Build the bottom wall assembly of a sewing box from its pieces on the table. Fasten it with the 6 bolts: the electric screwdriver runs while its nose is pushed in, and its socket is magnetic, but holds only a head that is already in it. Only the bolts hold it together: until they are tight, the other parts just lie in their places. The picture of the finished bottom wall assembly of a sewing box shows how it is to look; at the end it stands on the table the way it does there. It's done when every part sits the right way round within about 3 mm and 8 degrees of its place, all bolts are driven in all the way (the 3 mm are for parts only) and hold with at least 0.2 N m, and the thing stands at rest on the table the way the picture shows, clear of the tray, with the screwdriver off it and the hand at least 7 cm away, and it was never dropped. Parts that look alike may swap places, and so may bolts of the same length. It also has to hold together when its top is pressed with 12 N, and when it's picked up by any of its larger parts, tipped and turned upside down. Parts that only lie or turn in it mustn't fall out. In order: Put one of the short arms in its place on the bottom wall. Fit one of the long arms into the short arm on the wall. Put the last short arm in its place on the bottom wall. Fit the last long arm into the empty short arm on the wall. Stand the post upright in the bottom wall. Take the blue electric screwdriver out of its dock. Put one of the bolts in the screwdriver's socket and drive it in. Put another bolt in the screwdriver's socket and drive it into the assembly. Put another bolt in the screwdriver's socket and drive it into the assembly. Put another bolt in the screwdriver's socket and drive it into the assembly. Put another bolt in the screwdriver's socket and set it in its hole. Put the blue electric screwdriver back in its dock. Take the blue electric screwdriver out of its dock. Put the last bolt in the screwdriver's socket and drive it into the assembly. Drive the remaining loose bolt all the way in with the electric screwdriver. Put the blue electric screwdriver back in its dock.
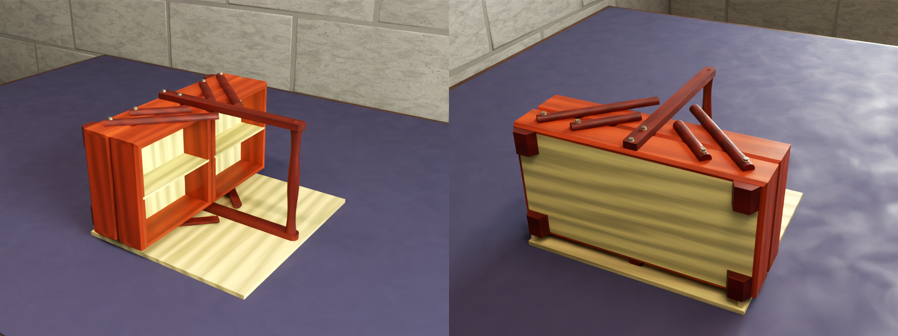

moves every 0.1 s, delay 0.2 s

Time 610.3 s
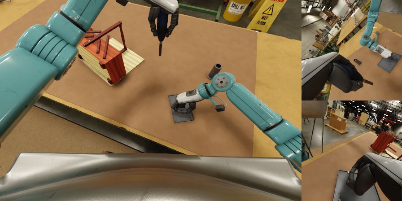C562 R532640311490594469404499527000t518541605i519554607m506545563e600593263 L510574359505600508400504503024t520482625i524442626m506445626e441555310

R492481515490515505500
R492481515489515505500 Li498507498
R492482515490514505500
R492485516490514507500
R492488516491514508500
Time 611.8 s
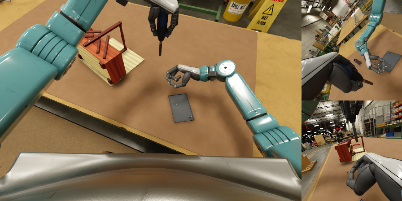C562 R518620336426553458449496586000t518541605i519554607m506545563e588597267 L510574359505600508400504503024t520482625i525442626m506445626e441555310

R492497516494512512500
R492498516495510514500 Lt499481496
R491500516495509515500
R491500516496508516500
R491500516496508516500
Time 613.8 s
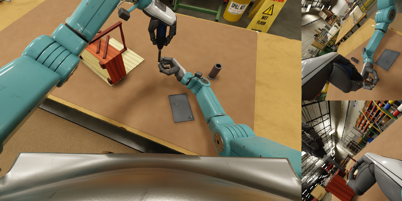C562 R505616358402485490490500600000t518541605i519554607m506545563e560601272 L510583359504600508400504503024t520482625i525442626m506445626e440560309

hold
hold
hold
hold
Lt500481496
hold
hold
hold
Li498508497
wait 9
L500500501
L500502502
L500504503
L500505502
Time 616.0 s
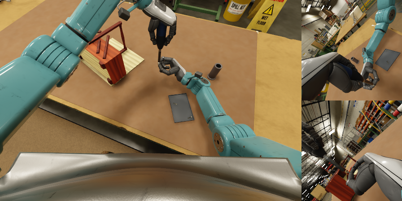C562 R505616358402485490490500600000t518541605i519554607m506545563e560601272 L510583359504600508400504503024t520482624i525442626m506445626e441560309

L500504501
hold
hold
hold
Lt499481497
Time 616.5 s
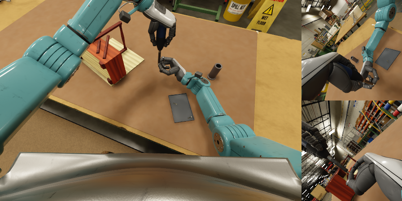C562 R505616358402485490490500600000t518541605i519554607m506545563e560601272 L510585360504600508400504503024t520482625i525442626m506445626e441560308

hold
hold
Lt499481496
hold
Li498507498
hold
hold
Li498508497
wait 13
L500500500
L500502501
L500502501
L500501500
L499500500
L498500499
hold
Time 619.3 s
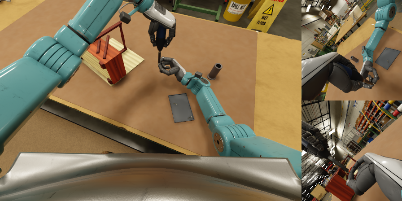C562 R505616358402485490490500600000t518541605i519554607m506545563e560601272 L510586360504600508400504503024t520482625i525442626m506445626e441561308

L499500498
L500499498
R500499500 L501500498
L502500499
L502499500i498507498
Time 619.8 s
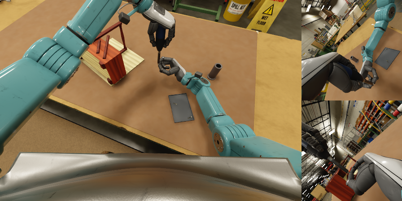C562 R505616358402485490490500600000t518541605i519554607m506545563e560601272 L509586359504600508400504503024t520482625i525442626m506445626e440561308

L501499501
L500499501
L499499501
hold
L499500500
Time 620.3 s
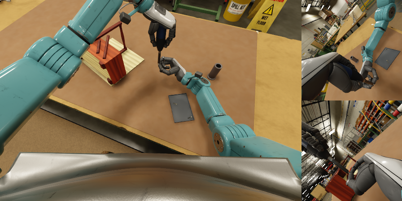C562 R505616358402485491490500600000t518541605i519554607m506545563e560601272 L510586360504600508400503503024t520482625i525442626m506445626e441561308

L499500499
L500499499t498481497
hold
hold
L501500500
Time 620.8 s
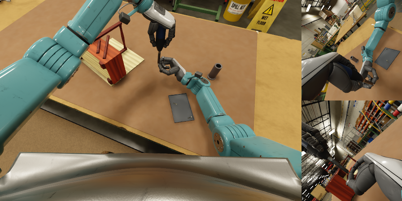C562 R505616358402485490490500600000t518541605i519554607m506545563e560601272 L509586360504600508400504503024t520482625i525442626m506445626e441561308

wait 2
L499499500500495500500t498481496
L499499501500487500500
L499500501501481500500
L500500501501480500500
L499499501500480499500
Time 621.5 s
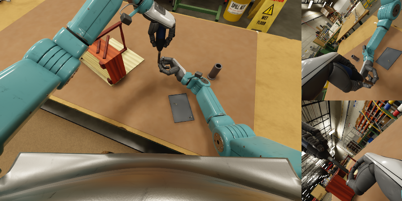C562 R505616358402485490490500600000t518541605i519554607m506545563e560601272 L509586360503600508400503495024t520482625i525442626m506445626e440562308

L499499501500481500500
Rt501506497i501494497 L499499501500481500500
L499500501500480500500
L499500501500480500500
L499500501500481500500
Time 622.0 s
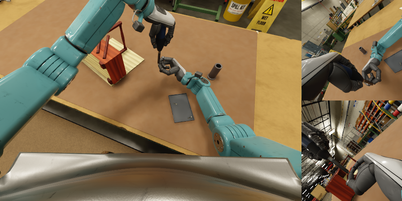C562 R505616358402485490490500600000t518541605i519554607m506545563e560601272 L509586360500600508408503460024t520482625i525442626m506445626e436566306

L499499501501481500500i499508497
L499499501501480500500
L499499500500480500500
L499499500500481500500i498507498
L499499500500481501500t499481496
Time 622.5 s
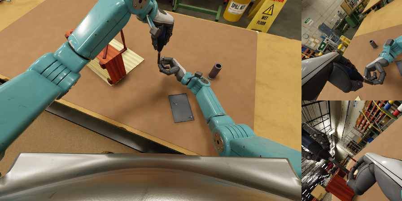C562 R505616358402485490490500600000t519541606i519554607m506545563e560601272 L508586361497600508429503430024t520482625i525442626m506445626e437569305

L499500501500481501500
L500500501500486500500
L500500500
hold
hold
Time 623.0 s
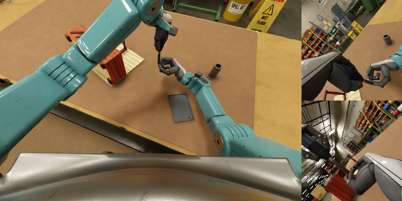C562 R505616358402485490490500600000t519541606i519554607m506545563e560601272 L507587361494600506455502411024t520482625i525442626m506445626e442570304

hold
hold
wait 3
Le521519486
hold
hold
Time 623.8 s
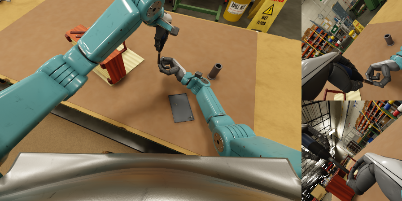C562 R505616358402485490490500600000t519541606i519554607m506545563e560601272 L507587362494600506456503410024t520482625i525442626m506445626e442570304

L500499500501499501500
hold
hold
L500498499
hold
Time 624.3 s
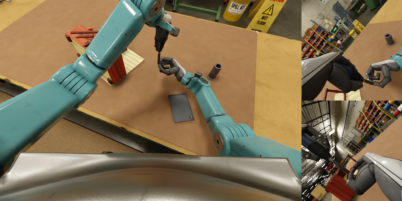C562 R505616358402485490490500600000t519541606i519554607m506545563e560601272 L507587361493600506456503410024t520482625i525442626m506445626e447575301

L500497500
hold
hold
hold
hold
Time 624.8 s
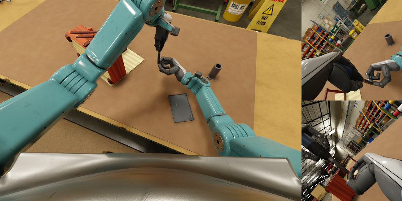C562 R505616358402485490490500600000t519541606i519554607m506545563e560601272 L507587361493600506456503410024t520482625i525442626m506445626e447575301

Lt500481497
hold
Lt500481496
hold
hold
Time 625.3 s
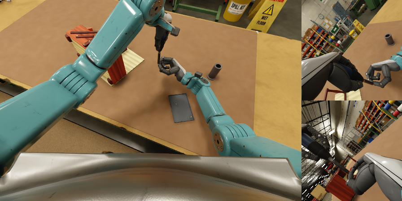C562 R505616358402485490490500600000t519541606i519554607m506545563e560601272 L507587361493600506456503410024t520482625i525442626m506445626e447575301

hold
Le506504497
hold
hold
hold
